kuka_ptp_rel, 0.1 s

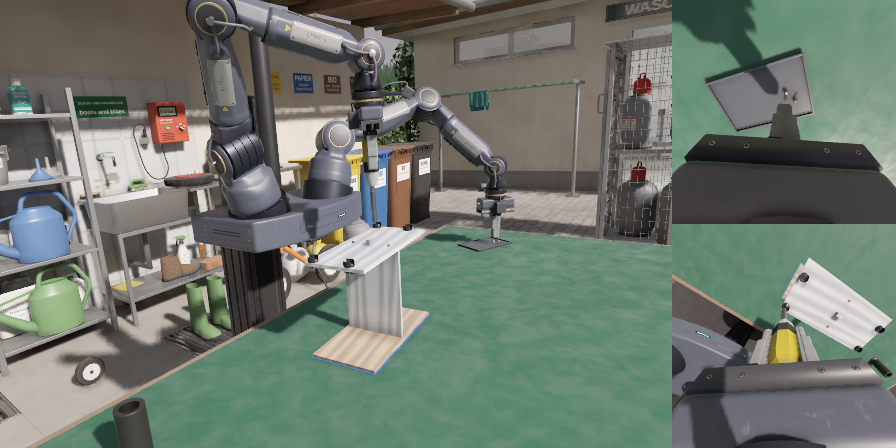R joints 9 25 45 107 -36 72 12, 389 -91 343, 0 0 -100, 65 -76 0, 33. L joints 52 58 20 72 134 -47 122, 464 520 38, 0 0 -100, 73 68 0, 0. Torso joints 593. Base. Camera 929 -908 436, -61 76 -23, 79 61 -7

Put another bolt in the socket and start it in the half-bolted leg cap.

R: PTP_REL {A1 0.07, A2 0.01, A3 -0.05, A4 0.05, A5 -0.04, A6 -0.09, A7 -0.06}
R: GRIP(0.0)
L: GRIP(0.3)
